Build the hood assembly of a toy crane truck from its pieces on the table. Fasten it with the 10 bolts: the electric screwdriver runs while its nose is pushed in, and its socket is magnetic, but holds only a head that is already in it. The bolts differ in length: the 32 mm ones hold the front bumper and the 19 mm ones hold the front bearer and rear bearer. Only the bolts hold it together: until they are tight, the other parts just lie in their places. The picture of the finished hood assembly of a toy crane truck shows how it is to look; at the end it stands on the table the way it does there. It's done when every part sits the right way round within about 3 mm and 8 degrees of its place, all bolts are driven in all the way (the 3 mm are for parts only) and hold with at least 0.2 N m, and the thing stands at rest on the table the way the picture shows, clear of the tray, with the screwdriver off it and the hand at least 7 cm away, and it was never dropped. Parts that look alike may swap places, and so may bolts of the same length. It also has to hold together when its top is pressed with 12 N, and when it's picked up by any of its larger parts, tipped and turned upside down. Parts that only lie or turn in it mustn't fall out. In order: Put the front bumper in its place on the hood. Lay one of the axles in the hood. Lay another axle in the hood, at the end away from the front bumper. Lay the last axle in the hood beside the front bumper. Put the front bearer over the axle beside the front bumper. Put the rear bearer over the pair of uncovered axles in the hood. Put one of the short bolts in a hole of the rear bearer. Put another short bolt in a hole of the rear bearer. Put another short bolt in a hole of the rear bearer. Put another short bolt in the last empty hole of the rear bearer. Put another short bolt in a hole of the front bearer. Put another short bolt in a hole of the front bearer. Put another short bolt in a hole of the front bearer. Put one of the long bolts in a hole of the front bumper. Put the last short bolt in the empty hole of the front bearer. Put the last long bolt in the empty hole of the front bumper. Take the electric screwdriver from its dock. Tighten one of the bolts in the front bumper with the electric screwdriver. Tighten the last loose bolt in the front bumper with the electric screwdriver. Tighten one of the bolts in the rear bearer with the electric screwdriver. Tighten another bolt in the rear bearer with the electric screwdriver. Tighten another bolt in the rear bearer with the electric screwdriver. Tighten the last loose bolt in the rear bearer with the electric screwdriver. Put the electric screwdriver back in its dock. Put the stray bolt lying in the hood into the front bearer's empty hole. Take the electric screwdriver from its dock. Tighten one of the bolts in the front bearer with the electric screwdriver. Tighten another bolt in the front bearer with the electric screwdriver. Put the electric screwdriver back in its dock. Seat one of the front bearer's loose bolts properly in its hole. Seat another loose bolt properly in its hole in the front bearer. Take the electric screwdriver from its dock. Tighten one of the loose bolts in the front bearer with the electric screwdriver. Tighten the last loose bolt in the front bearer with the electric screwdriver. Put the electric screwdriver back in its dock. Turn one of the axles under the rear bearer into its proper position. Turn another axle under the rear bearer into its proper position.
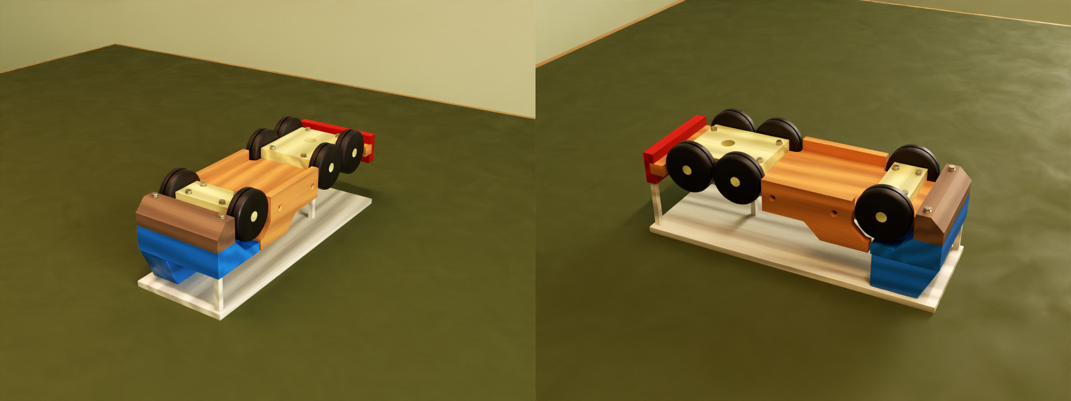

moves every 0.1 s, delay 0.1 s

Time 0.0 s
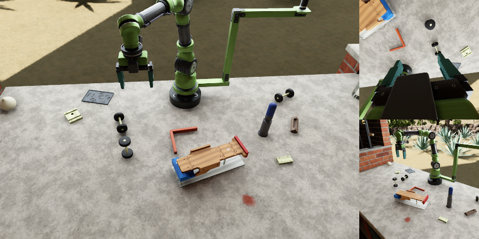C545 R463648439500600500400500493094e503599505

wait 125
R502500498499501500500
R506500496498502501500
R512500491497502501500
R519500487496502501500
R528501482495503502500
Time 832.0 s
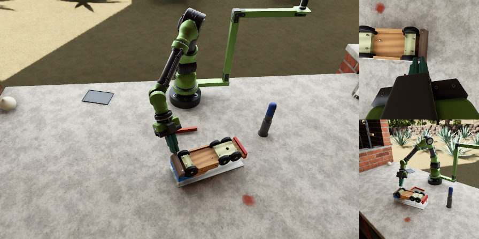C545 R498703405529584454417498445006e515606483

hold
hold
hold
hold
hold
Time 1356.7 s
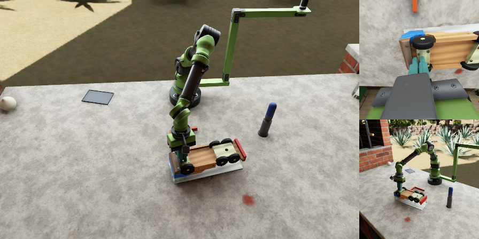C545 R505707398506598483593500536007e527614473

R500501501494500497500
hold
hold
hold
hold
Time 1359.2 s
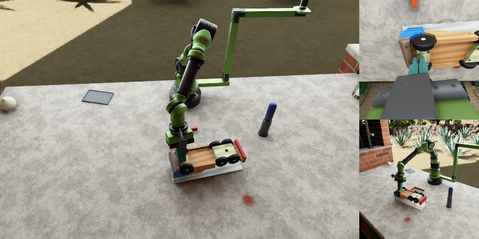C545 R505706398509597476594500535007e525612475

hold
hold
hold
hold
hold
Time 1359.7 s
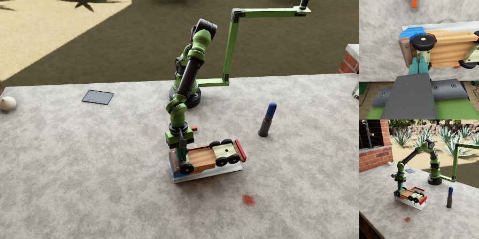C545 R505706398509597476594500535007e525612474

hold
hold
hold
hold
hold
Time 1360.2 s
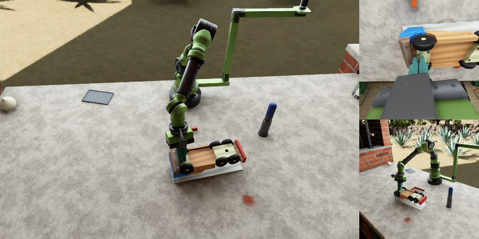C545 R505706398509597476594500535007e525612474

hold
hold
hold
hold
hold
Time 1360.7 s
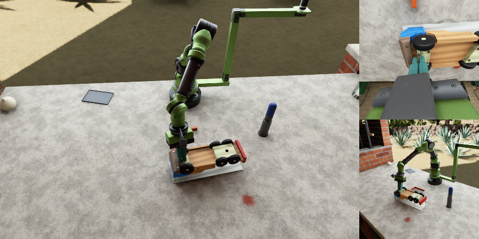C545 R505706398509597476594500535007e525612475

hold
hold
R501502500500499500514
R501502500500499500504
hold
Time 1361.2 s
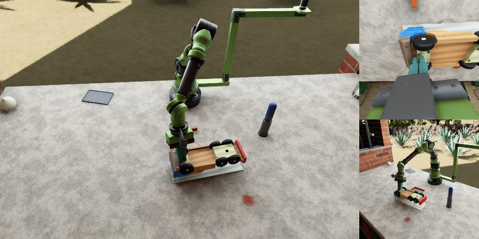C545 R505706398509597476593500536007e525612475

hold
R501501501
R501498500501500500500
R501497500503501501500
R499496500507501502500
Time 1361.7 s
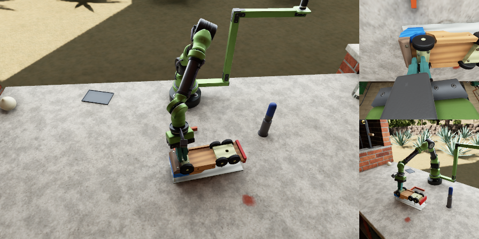C545 R505706398509597477593500536011e525612475

R499497500511501504500
R498497500513501505500
R499498500512501505500
R499499500509501504500
R499499500506500502500
